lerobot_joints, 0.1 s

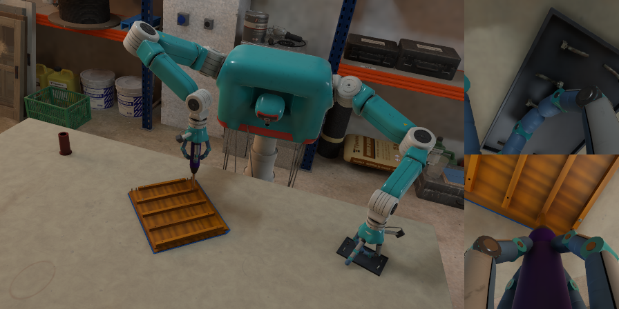R joints 108 64 -109 125 -81 60 55, 371 -216 169, 1 1 -100, -94 -35 -1, 29, tips 0 -20 123, 21 0 122, 0 22 122, -21 0 122. L joints 51 65 -66 85 -102 70 81, 477 415 2, 2 2 -100, 64 77 2, 0, tips 0 6 111, 94 0 110, 0 -6 111, -94 0 110. Torso joints 424. Base. Camera 1486 69 915, -84 -12 -53, -21 97 12
{"right_j1.pos": 107.6, "right_j2.pos": 63.8, "right_j3.pos": -109.4, "right_j4.pos": 125.2, "right_j5.pos": -81.4, "right_j6.pos": 60.3, "right_j7.pos": 54.9, "right_grip.pos": 23, "right_thumb_x.pos": 0.0, "right_thumb_y.pos": -20.4, "right_thumb_z.pos": 122.7, "right_index_x.pos": 21.0, "right_index_y.pos": 0.0, "right_index_z.pos": 122.3, "right_middle_x.pos": 0.0, "right_middle_y.pos": 21.9, "right_middle_z.pos": 121.9, "right_ring_x.pos": -21.0, "right_ring_y.pos": 0.0, "right_ring_z.pos": 122.4, "left_j1.pos": 50.5, "left_j2.pos": 64.8, "left_j3.pos": -65.6, "left_j4.pos": 84.9, "left_j5.pos": -102.3, "left_j6.pos": 70.5, "left_j7.pos": 81.0, "left_grip.pos": 0, "left_thumb_x.pos": 0.0, "left_thumb_y.pos": 5.6, "left_thumb_z.pos": 111.1, "left_index_x.pos": 94.4, "left_index_y.pos": 0.0, "left_index_z.pos": 110.2, "left_middle_x.pos": 0.0, "left_middle_y.pos": -5.8, "left_middle_z.pos": 110.7, "left_ring_x.pos": -94.2, "left_ring_y.pos": 0.0, "left_ring_z.pos": 110.4, "t1.pos": 424.3, "forward.pos": 0.0, "left.pos": 0.0, "turn_left.pos": 0.0}

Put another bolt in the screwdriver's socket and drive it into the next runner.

{"right_j1.pos": 107.0, "right_j2.pos": 63.5, "right_j3.pos": -109.7, "right_j4.pos": 125.0, "right_j5.pos": -82.1, "right_j6.pos": 59.9, "right_j7.pos": 55.2, "right_grip.pos": 11, "right_thumb_x.pos": 1.0, "right_thumb_y.pos": 3.5, "right_thumb_z.pos": 108.5, "right_index_x.pos": -13.5, "right_index_y.pos": -1.0, "right_index_z.pos": 98.4, "right_middle_x.pos": 6.0, "right_middle_y.pos": -10.1, "right_middle_z.pos": 101.9, "right_ring_x.pos": 9.0, "right_ring_y.pos": -1.0, "right_ring_z.pos": 104.4, "left_j1.pos": 50.5, "left_j2.pos": 64.6, "left_j3.pos": -65.7, "left_j4.pos": 84.7, "left_j5.pos": -102.3, "left_j6.pos": 70.4, "left_j7.pos": 80.9, "left_grip.pos": 0, "left_thumb_x.pos": 0.0, "left_thumb_y.pos": 2.4, "left_thumb_z.pos": 108.5, "left_index_x.pos": 91.4, "left_index_y.pos": 0.0, "left_index_z.pos": 112.8, "left_middle_x.pos": 0.0, "left_middle_y.pos": -1.4, "left_middle_z.pos": 107.3, "left_ring_x.pos": -91.2, "left_ring_y.pos": 0.0, "left_ring_z.pos": 112.9, "t1.pos": 424.0, "forward.pos": 0.2, "left.pos": 0.0, "turn_left.pos": 0.0}
